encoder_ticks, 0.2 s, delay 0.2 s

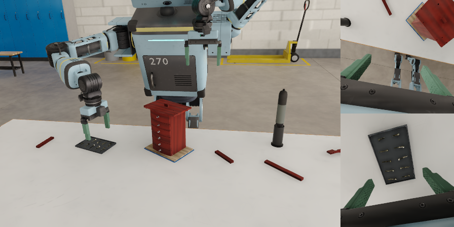R joints 107 46 -98 102 -98 77 -16, 495 -232 74, 0 1 -100, -96 30 1, 108. L joints -1 142 46 128 131 -69 62, 356 190 334, 0 0 -100, 0 -100 0, 110. Torso joints 422. Base. Camera 1452 287 575, -90 -20 -38, -20 98 -4
3260,2568,930,3205,929,2924,1870,108,2034,3660,2575,3501,3540,1260,2758,110,422,0,0,2048

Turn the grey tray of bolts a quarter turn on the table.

3214,2588,911,3186,886,2880,1840,108,2034,3660,2575,3501,3540,1260,2758,110,422,0,0,2048
